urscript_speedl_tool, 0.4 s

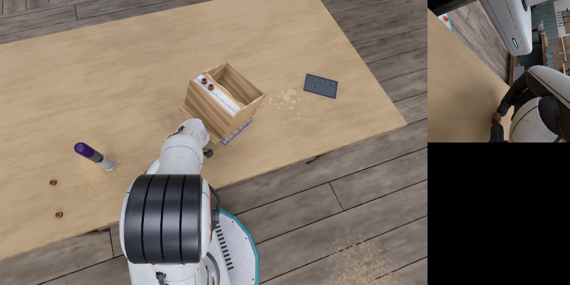R -213 829 152, -60 79 12, -20 0 -98, 6, tips 24 46 154, 25 84 157, 9 62 93, -14 58 83, -30 58 75. Base. Camera 838, 2 94 35, 100 -3 0

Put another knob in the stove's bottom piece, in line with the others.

speedl(in_tool([0.007, 0.003, -0.007, -0.04, 1.00, 0.02]), a=5)
rq_move(250)
set_thumb([0.001, -0.001, 0.003])
set_index([-0.001, 0.003, 0.001])
set_middle([0.000, 0.002, 0.003])
set_ring([0.000, 0.002, 0.003])
set_little([-0.001, 0.001, 0.003])
set_base([0.000, 0.000, 0.000])
